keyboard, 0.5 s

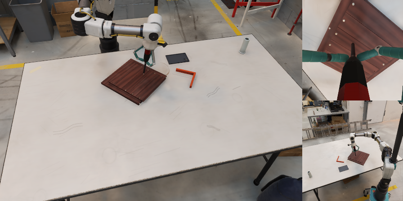R -27 894 1065, -18 98 10, -52 -1 -85, 18, tips 0 -14 166, 14 8 166, -14 7 166. Base. Camera 1783, 1 76 66, 100 -1 0

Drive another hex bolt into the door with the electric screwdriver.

> a80 f1 s57 i2 j2 x15 middle 1 1 0
